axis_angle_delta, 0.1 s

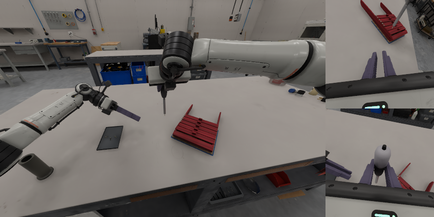R 608 16 243, 74 14 -65, 20 -98 2, 29. L 580 149 88, 2 -83 -56, -75 -38 54, 17. Base. Camera 158 3 448, 82 3 -57, 4 -100 0

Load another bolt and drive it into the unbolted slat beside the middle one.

right position: -0.3 -1.4 -0.3; rotation: 0.00 0.18 0.98 12.7; gripper: 2.0
left position: -0.7 1.9 -0.2; rotation: 0.49 0.68 0.55 16.9
base: 0.0 0.0 0.0
